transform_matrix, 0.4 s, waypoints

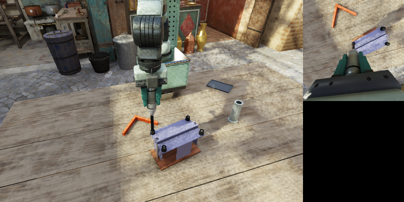R 427 -178 272, 0 0 -100, 13 99 0, 33. Camera 873 -292 618, -77 20 -60, 27 96 -3
matrix: -0.992 0.126 0.000 0.427 0.126 0.992 0.002 -0.178 0.000 0.003 -1.000 0.272; gripper: 0.033

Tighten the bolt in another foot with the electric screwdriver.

matrix: -0.992 0.127 -0.001 0.428 0.127 0.992 -0.005 -0.178 0.000 -0.005 -1.000 0.289; gripper: 0.000
